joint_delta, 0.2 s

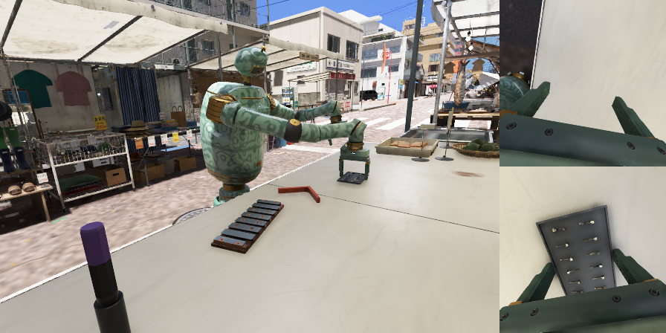R joints 82 -9 -65 40 91 -111 1, 615 15 21, 0 0 -100, -98 19 0, 96. L joints 49 67 -29 109 107 -114 -35, 505 412 103, 21 0 -98, 96 -18 20, 105. Torso joints 224. Base. Camera 702 -1169 374, -44 86 -25, 90 44 -5

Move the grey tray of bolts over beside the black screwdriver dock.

R511510509527522464529490 L498501501501499502499500 B500500500
